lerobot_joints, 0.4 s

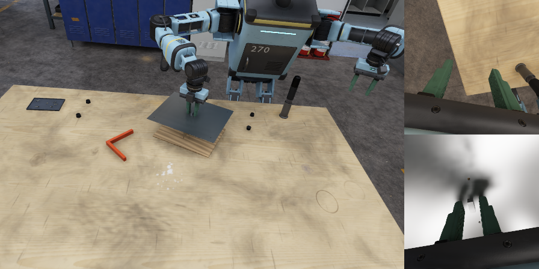R joints 112 67 -97 105 -94 81 -117, 474 -386 123, 1 0 -100, 42 91 0, 24. L joints 126 56 -85 105 100 -102 25, 481 297 298, 0 0 -100, -43 -90 0, 56. Torso joints 420. Base. Camera 1443 -430 837, -75 8 -65, 2 100 10
{"right_j1.pos": 112.1, "right_j2.pos": 67.4, "right_j3.pos": -96.6, "right_j4.pos": 104.8, "right_j5.pos": -93.9, "right_j6.pos": 80.9, "right_j7.pos": -117.3, "right_grip.pos": 21, "left_j1.pos": 126.2, "left_j2.pos": 55.6, "left_j3.pos": -84.7, "left_j4.pos": 104.9, "left_j5.pos": 99.8, "left_j6.pos": -102.1, "left_j7.pos": 25.1, "left_grip.pos": 50, "t1.pos": 420.2, "forward.pos": 0.0, "left.pos": 0.0, "turn_left.pos": 0.0}

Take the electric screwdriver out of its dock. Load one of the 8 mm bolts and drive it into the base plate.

{"right_j1.pos": 114.0, "right_j2.pos": 68.6, "right_j3.pos": -95.0, "right_j4.pos": 105.5, "right_j5.pos": -92.3, "right_j6.pos": 84.0, "right_j7.pos": -118.1, "right_grip.pos": 21, "left_j1.pos": 126.2, "left_j2.pos": 55.6, "left_j3.pos": -84.7, "left_j4.pos": 104.9, "left_j5.pos": 99.8, "left_j6.pos": -102.1, "left_j7.pos": 25.1, "left_grip.pos": 50, "t1.pos": 420.2, "forward.pos": -0.1, "left.pos": -0.1, "turn_left.pos": 0.0}
